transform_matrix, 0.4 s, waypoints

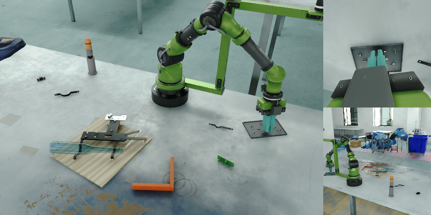R 77 445 28, 14 10 -99, 61 -79 0, 6. Camera 1054 430 787, -73 -33 -60, -41 91 0
matrix: 0.781 0.609 0.139 0.077 0.601 -0.793 0.100 0.445 0.171 0.005 -0.985 0.028; gripper: 0.006

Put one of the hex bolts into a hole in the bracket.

matrix: 0.442 0.894 0.071 0.139 0.889 -0.447 0.095 0.384 0.117 0.021 -0.993 0.057; gripper: 0.000
